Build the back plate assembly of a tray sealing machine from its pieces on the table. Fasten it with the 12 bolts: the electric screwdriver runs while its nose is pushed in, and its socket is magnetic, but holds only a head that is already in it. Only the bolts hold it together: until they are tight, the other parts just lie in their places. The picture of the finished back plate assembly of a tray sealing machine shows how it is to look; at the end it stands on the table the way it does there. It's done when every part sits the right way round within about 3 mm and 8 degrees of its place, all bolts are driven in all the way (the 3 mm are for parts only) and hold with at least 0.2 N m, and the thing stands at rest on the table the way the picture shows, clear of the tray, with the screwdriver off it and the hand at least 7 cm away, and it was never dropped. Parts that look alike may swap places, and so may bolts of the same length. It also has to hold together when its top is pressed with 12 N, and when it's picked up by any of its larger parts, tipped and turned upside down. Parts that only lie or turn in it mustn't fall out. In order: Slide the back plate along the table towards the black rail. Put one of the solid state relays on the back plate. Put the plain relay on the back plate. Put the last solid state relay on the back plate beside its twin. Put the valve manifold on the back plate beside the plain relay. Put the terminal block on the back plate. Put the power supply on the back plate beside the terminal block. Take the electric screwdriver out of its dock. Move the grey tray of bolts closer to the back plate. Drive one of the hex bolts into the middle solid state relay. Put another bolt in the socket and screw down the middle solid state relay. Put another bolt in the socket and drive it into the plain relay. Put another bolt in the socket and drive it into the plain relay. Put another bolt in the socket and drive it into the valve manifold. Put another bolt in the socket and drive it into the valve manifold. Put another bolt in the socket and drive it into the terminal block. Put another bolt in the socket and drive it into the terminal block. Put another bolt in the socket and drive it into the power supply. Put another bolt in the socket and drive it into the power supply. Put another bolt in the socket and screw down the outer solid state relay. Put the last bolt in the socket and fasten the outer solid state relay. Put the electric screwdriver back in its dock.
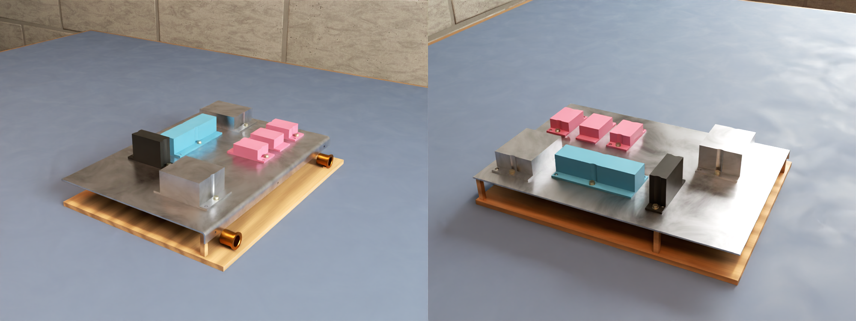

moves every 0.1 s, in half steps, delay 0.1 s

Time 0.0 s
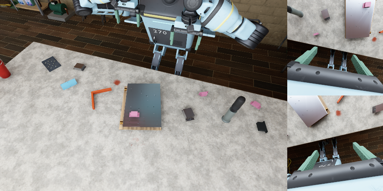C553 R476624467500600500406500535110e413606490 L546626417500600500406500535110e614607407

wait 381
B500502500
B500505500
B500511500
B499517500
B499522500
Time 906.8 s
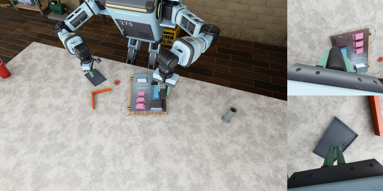C553 R406706450502600500501500400011e357657510 L522670381500600498412501547037e579625434

L497502495
L503502495
L507500498
L506500502
L505500505
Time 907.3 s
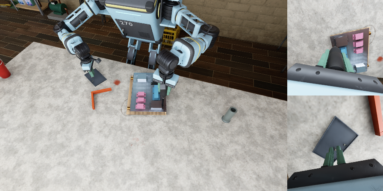C553 R406707450502600500501500400011e357657510 L522670381499600500412500547037e578625433

L498500506
L495500505
L496500501
L497500497
L501500498
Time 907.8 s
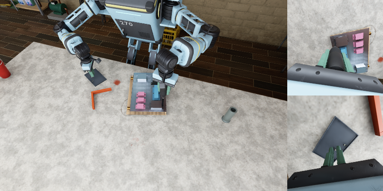C553 R406707450502600500501500400011e357657510 L522670381500600498412501547037e578625434

hold
hold
hold
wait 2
Le490554497
hold
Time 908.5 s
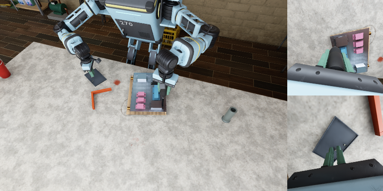C553 R406706450502600500501500400011e357657510 L522670381500600499412501547037e578625433

hold
hold
L500500500
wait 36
R500502500 L500502500
R500504500 L500508500
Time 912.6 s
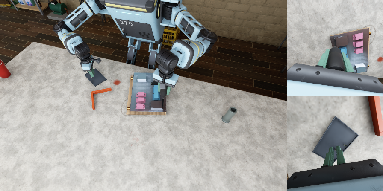C553 R406707450502600500501500400011e358656510 L522670381500600499412501547037e577632433

R499510502 L500512500
R501514502500502500500 L500512500
R501516502
R500514500
R501514498
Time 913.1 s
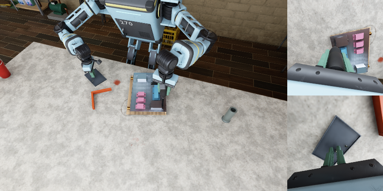C553 R406710450502600500500500400011e358658511 L522671381500600499412501547037e577632433

R501512498 L500508500
R502510501
R500508500
L500510500
R500502500
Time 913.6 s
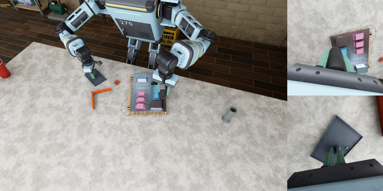C553 R406712450502600500500500400011e358659511 L522671381500600499412501547037e577632433

R500502500
hold
R500502500500502500496
hold
hold
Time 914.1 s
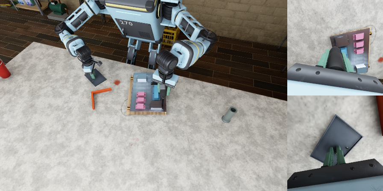C553 R406712451502600500499500400005e358659511 L522671381500600499412501547037e577632433

hold
hold
hold
R499502498
R497502497
